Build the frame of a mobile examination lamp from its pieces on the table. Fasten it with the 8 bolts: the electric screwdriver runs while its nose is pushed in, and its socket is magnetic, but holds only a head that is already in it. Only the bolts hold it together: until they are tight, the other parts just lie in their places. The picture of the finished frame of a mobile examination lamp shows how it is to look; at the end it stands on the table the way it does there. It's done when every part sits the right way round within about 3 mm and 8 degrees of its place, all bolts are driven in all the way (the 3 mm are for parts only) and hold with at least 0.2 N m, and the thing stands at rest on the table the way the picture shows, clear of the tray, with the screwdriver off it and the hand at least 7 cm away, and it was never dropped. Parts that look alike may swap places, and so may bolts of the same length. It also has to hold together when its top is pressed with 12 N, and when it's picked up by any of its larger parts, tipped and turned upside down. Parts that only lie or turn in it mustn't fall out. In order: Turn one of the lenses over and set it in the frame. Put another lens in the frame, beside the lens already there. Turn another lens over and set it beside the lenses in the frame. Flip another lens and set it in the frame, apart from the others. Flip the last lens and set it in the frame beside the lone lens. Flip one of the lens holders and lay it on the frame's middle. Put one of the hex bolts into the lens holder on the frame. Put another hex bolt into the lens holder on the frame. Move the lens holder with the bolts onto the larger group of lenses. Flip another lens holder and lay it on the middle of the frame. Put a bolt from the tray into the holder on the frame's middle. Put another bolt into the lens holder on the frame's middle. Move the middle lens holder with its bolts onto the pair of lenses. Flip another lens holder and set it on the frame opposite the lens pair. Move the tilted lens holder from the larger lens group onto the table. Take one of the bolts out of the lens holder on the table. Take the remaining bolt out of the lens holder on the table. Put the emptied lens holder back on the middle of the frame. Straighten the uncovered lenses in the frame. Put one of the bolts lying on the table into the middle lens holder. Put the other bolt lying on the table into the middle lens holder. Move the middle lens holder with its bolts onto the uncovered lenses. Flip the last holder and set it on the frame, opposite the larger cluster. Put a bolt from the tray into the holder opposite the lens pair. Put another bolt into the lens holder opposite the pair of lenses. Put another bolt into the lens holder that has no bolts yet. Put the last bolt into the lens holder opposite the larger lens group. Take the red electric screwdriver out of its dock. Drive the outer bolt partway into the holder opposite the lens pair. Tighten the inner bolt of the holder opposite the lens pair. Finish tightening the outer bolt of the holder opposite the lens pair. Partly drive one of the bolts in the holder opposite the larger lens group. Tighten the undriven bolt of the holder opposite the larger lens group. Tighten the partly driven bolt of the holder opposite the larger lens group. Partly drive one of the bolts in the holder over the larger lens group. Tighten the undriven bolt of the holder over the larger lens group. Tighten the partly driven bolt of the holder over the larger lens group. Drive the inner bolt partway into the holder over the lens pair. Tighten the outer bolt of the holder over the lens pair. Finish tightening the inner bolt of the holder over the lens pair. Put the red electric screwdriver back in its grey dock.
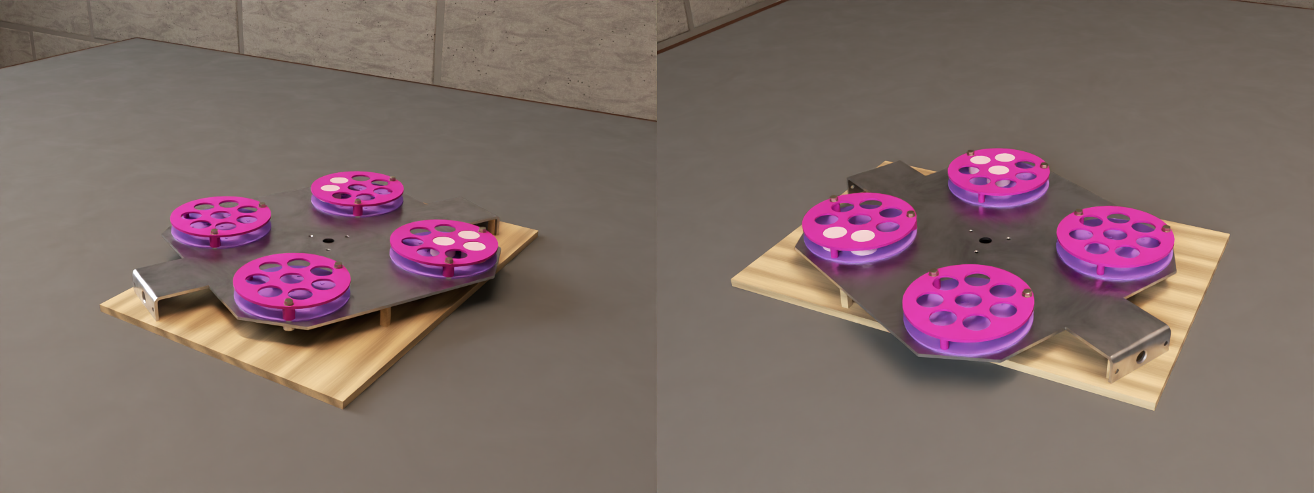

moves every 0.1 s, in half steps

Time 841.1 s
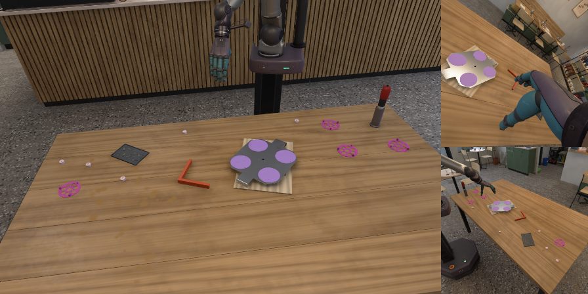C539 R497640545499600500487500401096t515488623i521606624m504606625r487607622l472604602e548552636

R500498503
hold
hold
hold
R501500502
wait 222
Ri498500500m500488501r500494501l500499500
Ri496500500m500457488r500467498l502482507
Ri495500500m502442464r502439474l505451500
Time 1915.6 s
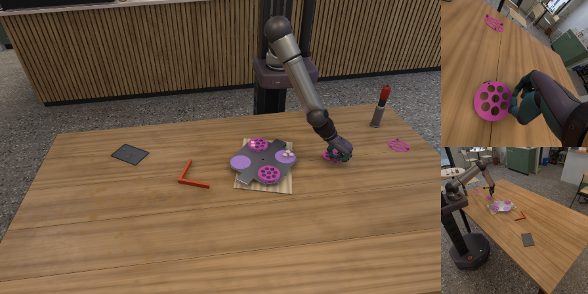C539 R613716489501600500596499473000t518536606i519552608m507544569r490541560l479540555e547594532

hold
Rt500502499
hold
hold
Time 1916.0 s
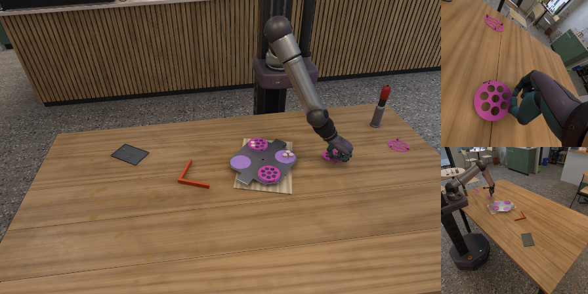C539 R613716489501600500596499473000t518536606i519552608m507544569r490541560l479540555e547594532

hold
hold
hold
hold
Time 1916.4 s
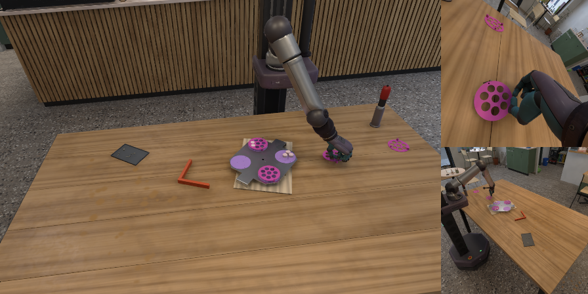C539 R613716489501600500596499473000t518536606i519552608m507544569r490541560l479540555e547594532

hold
hold
hold
hold
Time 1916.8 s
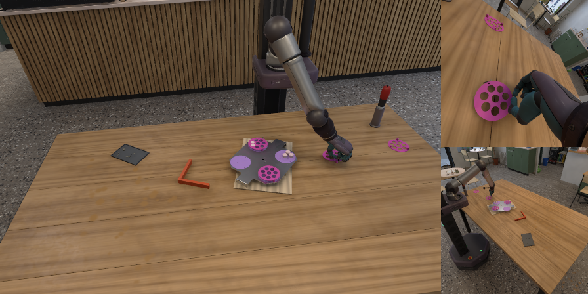C539 R613716489501600500596499473000t518536606i519552608m507544569r490541560l479540555e547594532

hold
hold
hold
hold
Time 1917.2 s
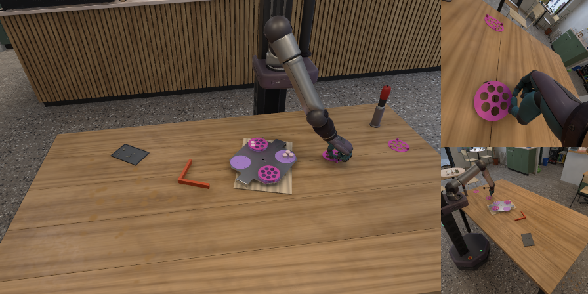C539 R613716489501600500596499473000t518536606i519552608m507544569r490541560l479540555e547594532

hold
hold
hold
Ri501498499
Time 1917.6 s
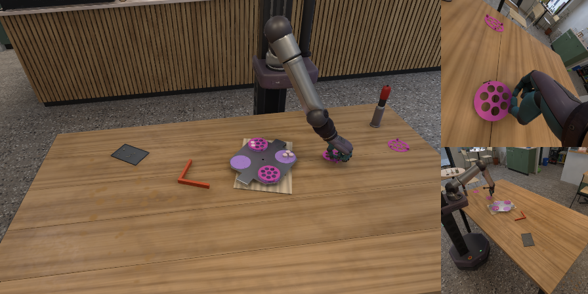C539 R613716489501600500596499473000t518536606i519552608m507544569r490541560l479540555e547594532

hold
Ri500498499
Rt500503499
hold
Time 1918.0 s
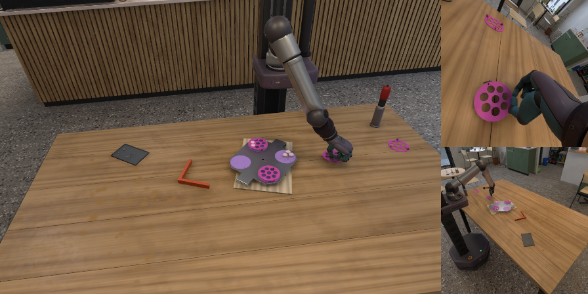C539 R613716489501600500596499473000t518536606i519552608m507544569r490541560l479540555e547594532

hold
Rt500502499
hold
hold
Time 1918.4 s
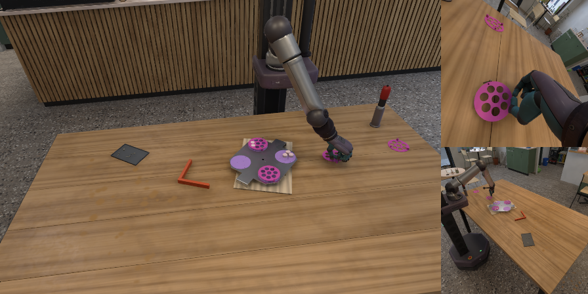C539 R613716489501600500596499473000t518537606i519552608m507544569r490541560l479540555e547594532

R498502501
R498506501
R498510501
hold
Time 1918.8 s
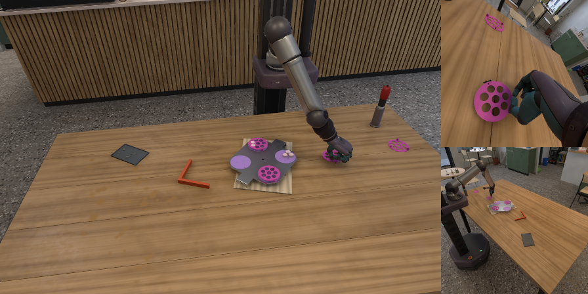C539 R613716489501600500596499473000t517537606i519552608m507544569r490541560l479540555e546595531

Ri501497498
hold
hold
hold
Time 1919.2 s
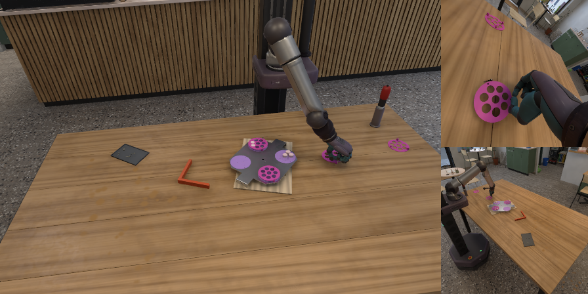C539 R613717489501600500596499473000t517537606i519552608m507544569r490541560l479540555e546596531

hold
hold
hold
hold
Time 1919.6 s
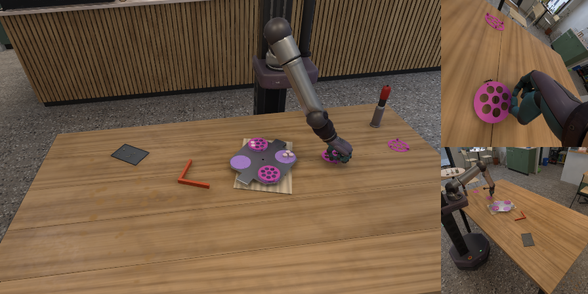C539 R613717489501600500596499473000t517537606i519552608m507544569r490541560l479540555e546596531

hold
hold
hold
Ri500498499
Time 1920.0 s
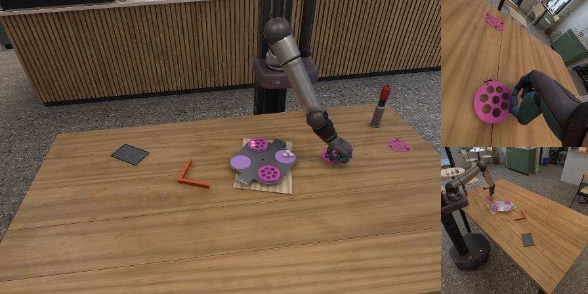C539 R613717489501600500596499473000t517537606i519552608m507544569r490541560l479540555e546596531

Rt500501500i500499500
Rt500498500i500502500
Rt500496500i500504500
Rt500491500i499511499m500500501r500500501l500500501
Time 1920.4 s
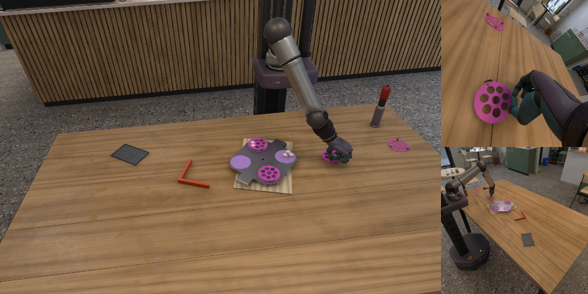C539 R613717489501600500596499473000t517536606i519553608m507544569r490541560l479540555e546596531

Rt500494502i498511500m500500503r500500502l500500502
Rt500497501i499507500m500499504r500500503
Rm500499504l500500502
Rt500500499r500500502l500500502
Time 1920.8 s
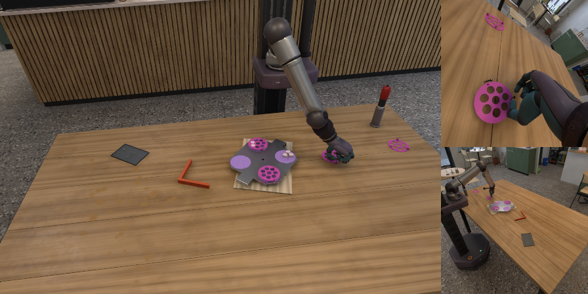C539 R613717489501600500596499473010t517529607i518565608m507543573r490541563l479540557e546596531

Rr500499503l500499502
hold
hold
hold
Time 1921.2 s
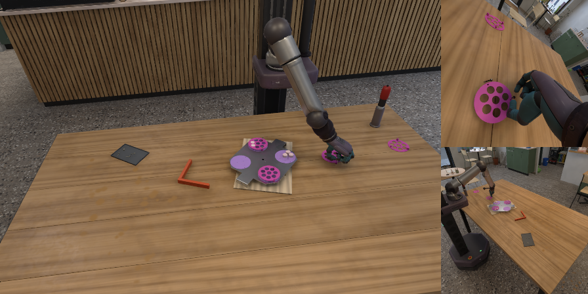C539 R613717489501600500596499473010t517529606i518565608m507543574r490540566l479539559e546596531

hold
hold
hold
hold
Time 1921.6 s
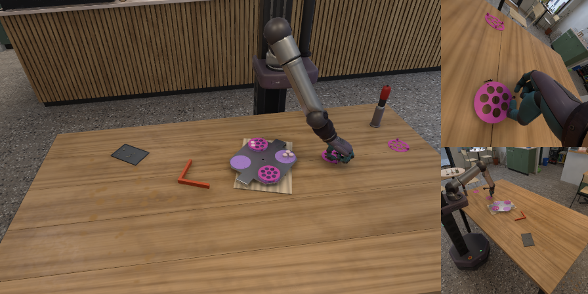C539 R613717489501600500596499473010t517529606i518565608m507543574r490540566l479539559e546596531

hold
hold
hold
R500494503
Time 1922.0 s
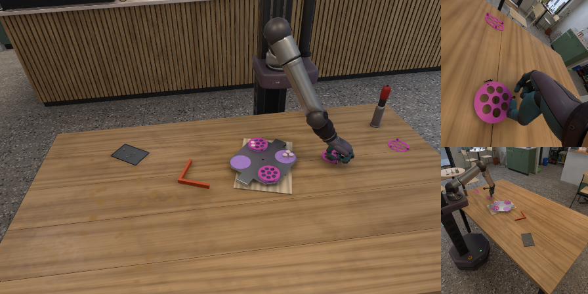C539 R613717489501600500596499473010t517529606i518565608m507543574r490540566l479539559e546596531

R500486503
R500472503
R498462501
R498454501
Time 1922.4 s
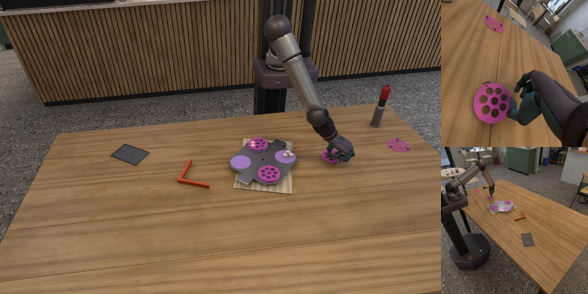C539 R613714489501600500596499473010t517529606i518565608m507543574r490540566l479539559e547593533

R498454501
R500460503
R500470503
hold
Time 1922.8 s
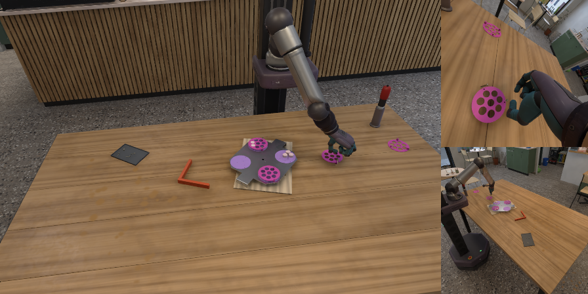C539 R613708489501600500596499473010t517529606i518565608m507543574r490540566l479539559e548588535

hold
hold
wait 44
Rt500500501i499501501m500500501
Rt501495507i499507508m499501508r500499503l500500501
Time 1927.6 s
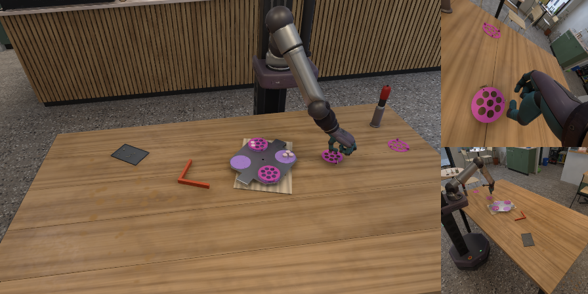C539 R613707489501600500596499473010t517529607i518565609m507543575r490540566l479539559e548587536

Rt501485515i499521516m498507527r499499519l501498511
Rt499470516i501533514m498533545r498521546l500506534
Rt500467509i503528506m498557539r497556550l495536546
Rt499476501i504514500m498552520r499560532l492564529
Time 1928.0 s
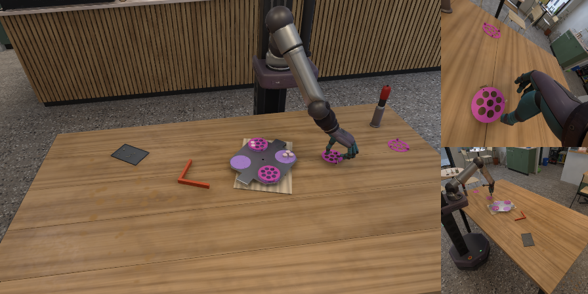C539 R613707489501600500596499473073t517500625i518599625m503575622r488562615l478548597e548587536

Rt498489498i503506499m501527504r499543507l494551508
Rt497495499i502504499m501511500r500518498l499526495
Rr500508498l500510495
hold
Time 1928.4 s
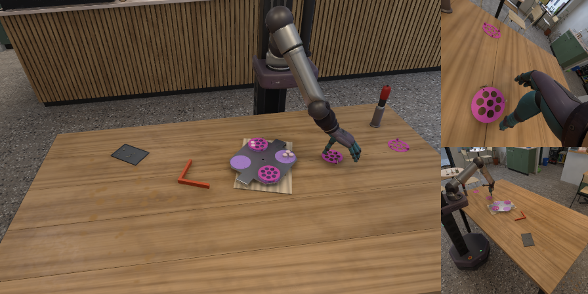C539 R613707489501600500596499473096t515487623i521606624m504606626r488606622l472602604e548587536

hold
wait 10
R500498497500502500500
R502498496500506500500t500503501i500499501m500499500r500499500l500499501
R506498488500512500500t500517501i500484501m500488499r500488500l500491505
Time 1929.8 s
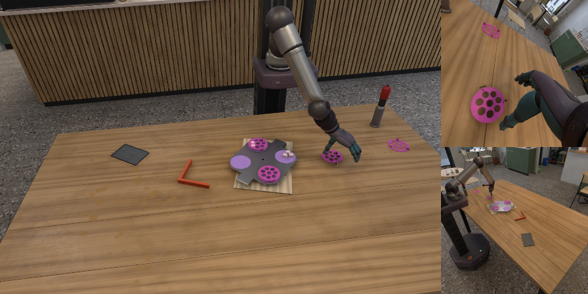C539 R613707489501600500596499472096t515488623i521606624m504606626r488607622l472604602e548587536

R510496480500520497500t500516501
R515496469501530494500t500512500m500489500r500489500l501491504
R519494459503538493500t500511500i500490500m500488501r500489500l501489503
R522494455503544493500t500513500i500487500m500488500r500489500l500488502
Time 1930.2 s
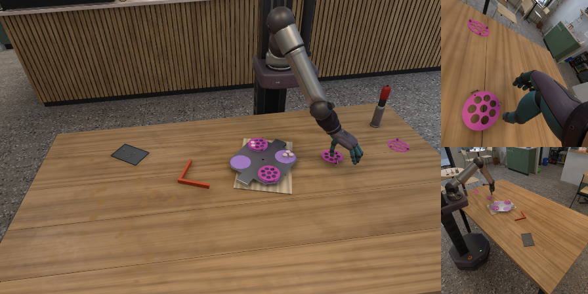C539 R615706485502600500592498461071t515505624i521589625m504592625r488593622l473592608e549588535

R524494451503548493500t500512500i500488500m500488500r500489500l499489500
R522494452503550493500t500510500i500489500m500488500r500488500
R519494452503552493500t500503500i500495500m500489500r500489500l500493499
R516494454504552492500t500502500i500496500m500494500r500495500
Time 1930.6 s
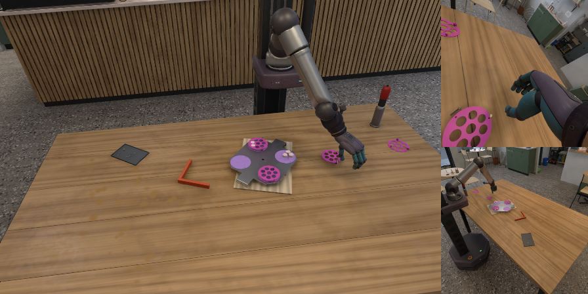C539 R619706477507600501577496436039t515520625i521573625m504574626r488575622l472577609e553589534

R513496456503552490500t500503500m500497500r500496500
R512496459503552490500t501505499i500496499m500499499r500498500
R509498461503552493500t501512498i500494499m500496499
R507498463503550493500t500501500i500501500m499500500
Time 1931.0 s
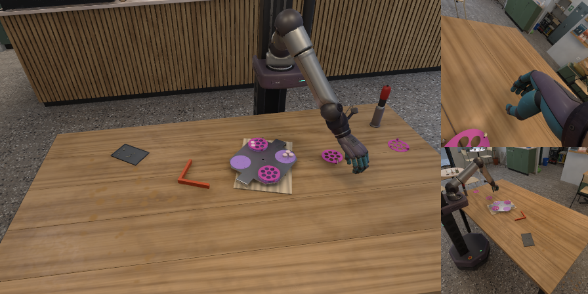C539 R621705470512599501556494417029t515526624i521568625m504570625r488572622l473574609e557589533

R504498465504550492500t500497501m500501501e532504497
R501498467504552492500
R498498470505552494500m500501500
R498500474505552494500t500499500e536502499
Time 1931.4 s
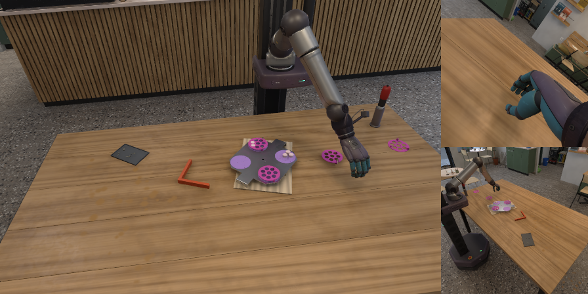C539 R622705464516599499530494405033t515523625i521571625m504571626r488572622l473574609e562590533

R496500478505550494500
R494502482505550494500
R492502486505550494500
R490504490505550494500
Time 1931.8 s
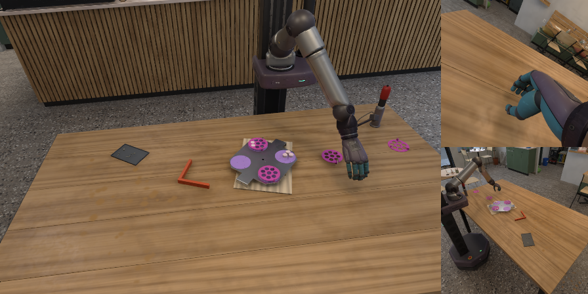C539 R621705460519598497503497400034t515522624i521571625m504572625r488572622l473574609e567590532

R489504491504552495500
R488504494505552496500
R486504498505552496500
R488504504506550495500
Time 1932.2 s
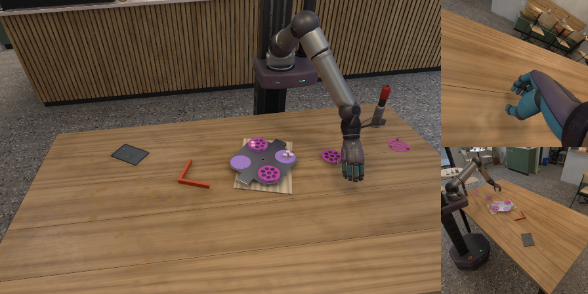C539 R619706459521598494475500403034t515522624i521571625m504572625r488572622l473574609e571591532

R486506508506550495500
R487506512508550497500
R486506515506552498500
R487504519507552500500
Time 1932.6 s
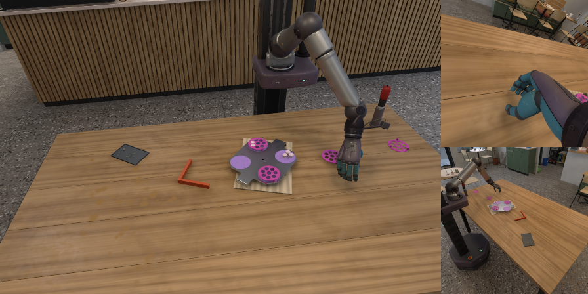C539 R618707460521597492450504414034t515522624i521571625m504572625r488572622l473574609e574592532

R485506523507552500500
R487506529507552500500
R486506532506552501500
R487504537507552503500
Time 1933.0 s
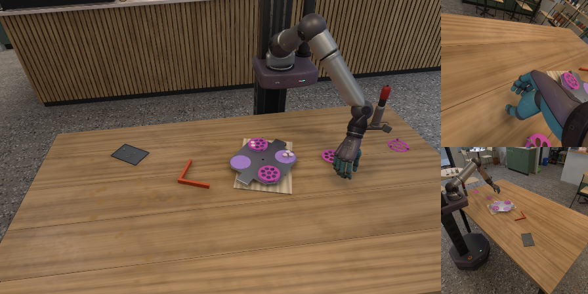C539 R615709464519598490427507431034t515522624i521571625m504572625r488572622l473574609e577594531

R488502541508550504500
R487500547509550506500
R489498550509550506500
R491498556509550506500
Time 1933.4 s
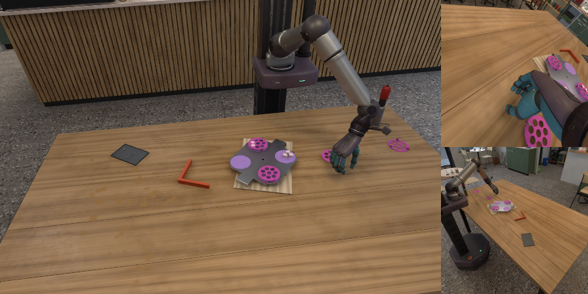C539 R614709471514598489411507454034t515522624i521571625m504572625r488572622l473574609e580595531

R491498559509550509500
R494498564510550510500
R495498565510548510500
R496500562510544510500
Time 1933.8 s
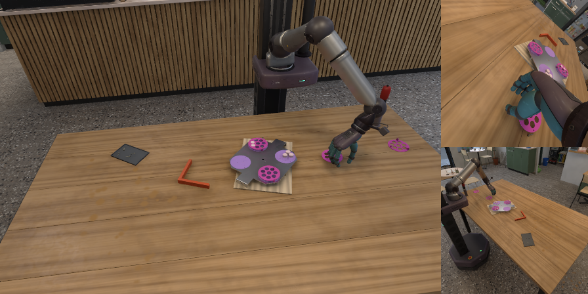C539 R613709480507599491402505480034t515522624i521571625m504572625r488572622l473574609e584596531

R497500557510538510500
R498500546507530510500
R499498533505522506500
R498498521502514503500
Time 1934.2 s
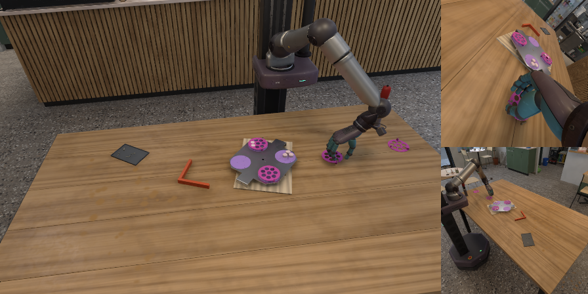C539 R612709488500600494400500499034t515522624i521571625m504572625r488572622l473574609e587598531

hold
hold
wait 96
Rt500501500i500499500m500498500r500499500l500499500
R498502501t500504499m500499500
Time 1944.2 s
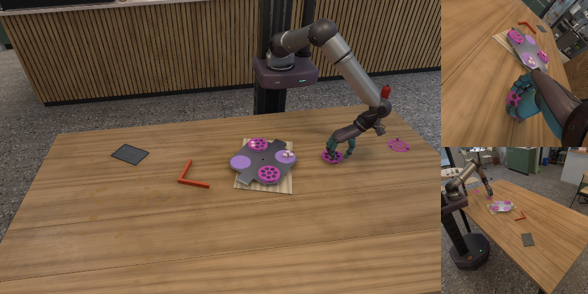C539 R612709489500600495400500502034t515523624i521571625m504571625r488572622l473573609e587598531

R498504501t500509498i500496499m500498499r500495500l500496500
R497510502t501517496i499492499m500496499l500496500
R497516502t502522493i499489497m500494498r500496500l500496500
R497520502t502518494i500490498m500494499r500497500l500497500
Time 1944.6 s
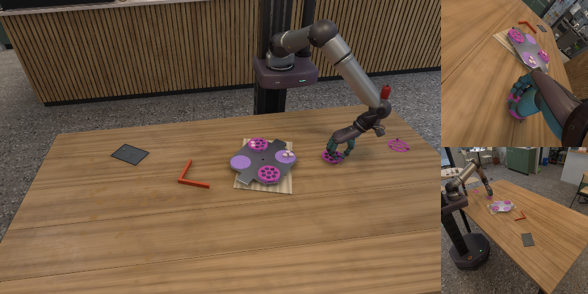C539 R612710489500600495400500502010t516540620i520563624m504566624r488567622l472569609e587599531

R498522501t501514495i500491498m500494499
R498518501t500506498i500495499m500495499
R498516501t498481507i500506503m500502502
R498510501
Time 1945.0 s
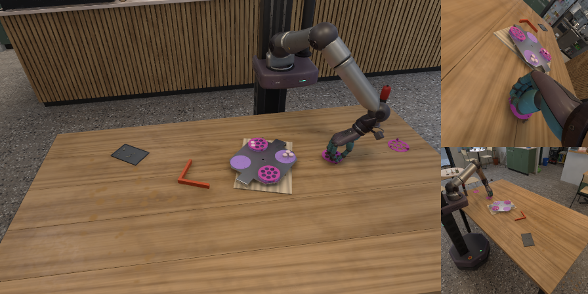C539 R612713489500600495400500502000t517548618i521560624m504561624r488565622l472567609e588601530

R497510502t498478507
Rt498484504
R498502501500500500500t500495501
Rt500501500
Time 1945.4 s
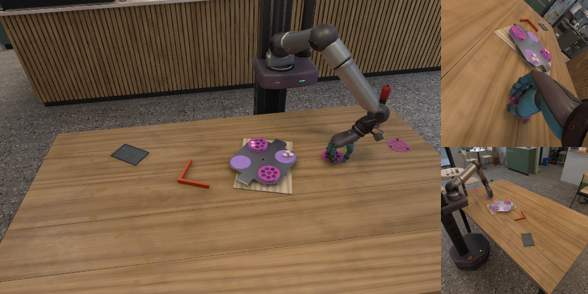C539 R612715489500600495400500502024t515525625i521564626m504564625r488565622l472567609e588602530

Rt500504499
hold
hold
hold
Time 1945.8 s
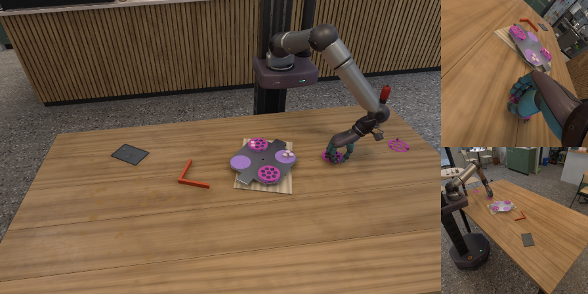C539 R612715489500600495400500502021t515529624i521564626m504564625r488565622l472567609e588602530

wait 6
R496500501
hold
hold
hold
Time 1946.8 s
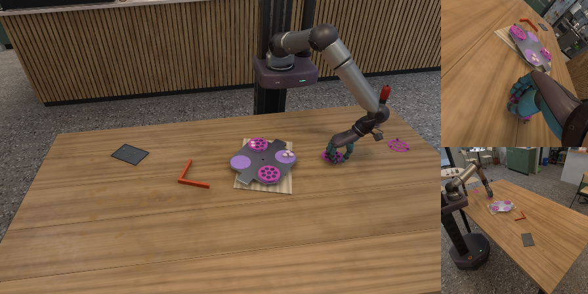C539 R612715489500600495400500502020t515529624i521564626m504564625r488565622l472567609e588602530

hold
hold
hold
Rm500502501
hold
hold
hold
hold
hold
hold
Rm500502501
hold
Rm500503501
hold
hold
hold
hold
hold
hold
hold
hold
hold
hold
hold
hold
Rm500501501
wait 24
Rt500504500i500493499m500495500r500495500l500495500
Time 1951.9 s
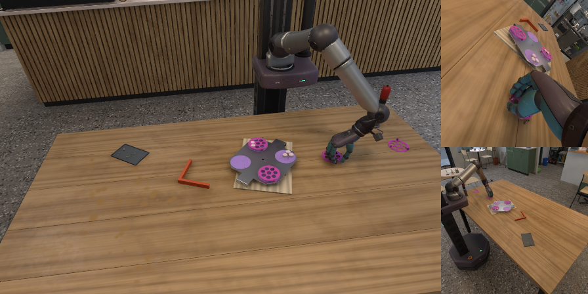C539 R612715489499600495400499502020t515529624i521564626m504564625r488564622l472567609e588602530

hold
Rt500504500i500494500m500495500r500494500l500495500
Rt500504500i500496500m500495500r500494500l500495500
Rt500504500i500495500m500495500r500494500l500495500
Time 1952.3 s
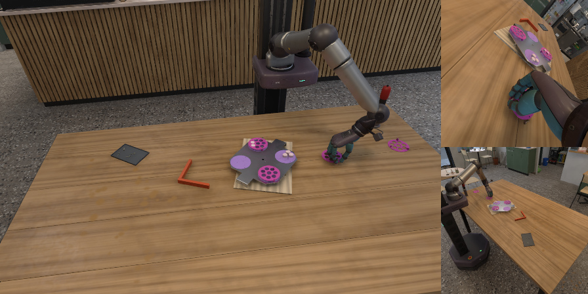C539 R612715489499600495400499502007t515535624i521556625m504557625r488556622l472560609e588602530

Rt500504500i500495500m500495500r500494500l500495500
Rt500504500i500495500m500495500l500495500
Rt500504500i500497500m500496500l500496500
Rt500504500
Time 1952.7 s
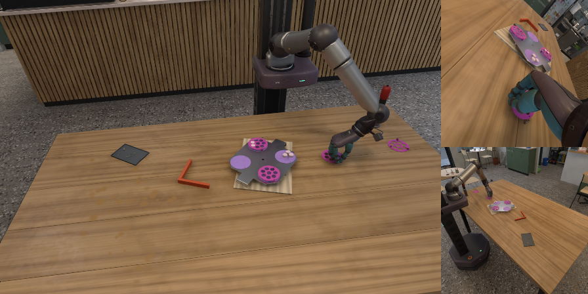C539 R612715489500600495400500502000t515538625i521551626m504551625r488552622l472554609e588602530

Rt500502499i500498499m500501500r500495500l501495500
Rt500505498i500496499m500500499
Rt501507497i500495498
Rm500499500
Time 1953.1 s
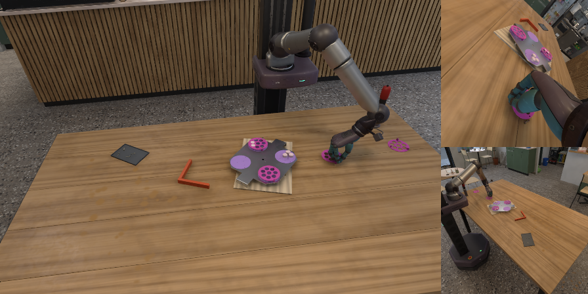C539 R612715489500600495400500502000t515541623i521548625m504552624r488547622l473549609e588602530

hold
hold
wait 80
R500500503497500500500
R500500503494500499500
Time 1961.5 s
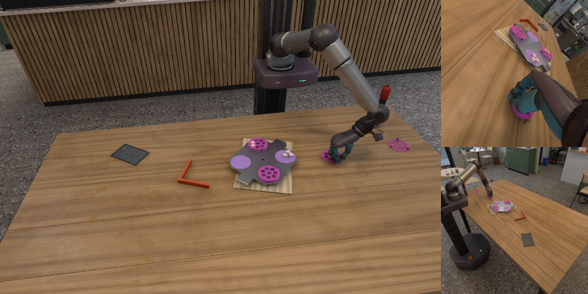C539 R612715489500600495400500502000t515542623i521548625m504552625r488547622l473549609e588602530

R500500503493500500500
R498500504490500500500t500504499
R498500504490500500500m500499500
R498500504489500498500
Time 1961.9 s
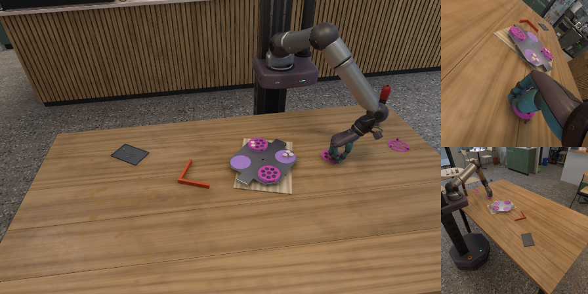C539 R612715489499600490400500502000t515541623i521548625m504551624r488547622l473549609e589601530

R498500504489500498500
R498502504487500499500
R498502504488500501500
R500502503488500501500
